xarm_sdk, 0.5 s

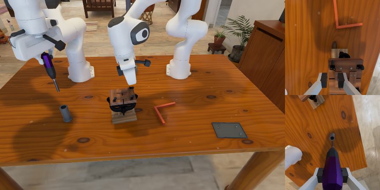R 479 -334 358, 1 0 -100, 92 -39 1, 32. L 421 2 208, -3 18 -98, 99 12 0, 20. Camera 1118 3 669, -78 6 -63, 7 100 1
right.set_servo_cartesian([479.4, -334.5, 357.6, 179.5, -0.4, 66.8])
right.set_gripper_position(342)
left.set_servo_cartesian([421.1, 2.1, 207.6, -179.7, -10.6, 97.0])
left.set_gripper_position(211)

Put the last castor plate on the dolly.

right.set_servo_cartesian([479.4, -334.5, 358.7, 179.5, -0.4, 66.8])
right.set_gripper_position(250)
left.set_servo_cartesian([420.7, 12.1, 204.0, -179.6, 11.6, 96.8])
